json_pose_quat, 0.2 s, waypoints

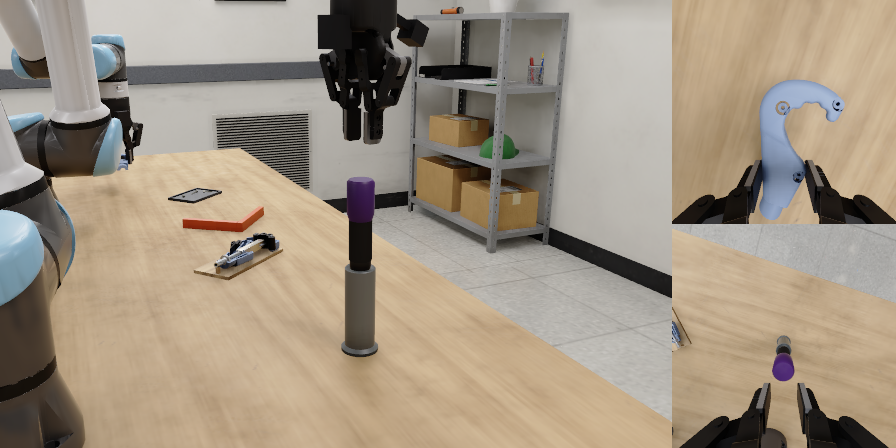R 475 -357 1055, 0 0 -100, 30 -96 0, 28. L 276 683 846, 0 1 -100, 94 33 0, 44. Camera 148 -1066 1163, 37 89 -29, 92 -38 0
{"right": {"position": [0.475, -0.357, 1.055], "rotation": [0.000, -0.989, -0.150, 0.001], "gripper": 0.028}, "left": {"position": [0.276, 0.683, 0.846], "rotation": [0.003, -0.577, -0.817, -0.004], "gripper": 0.044}}

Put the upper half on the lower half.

{"right": {"rotation": [0.001, -0.989, -0.150, 0.001]}, "left": {"position": [0.295, 0.632, 0.855], "rotation": [-0.003, -0.605, -0.796, -0.001], "gripper": 0.034}}
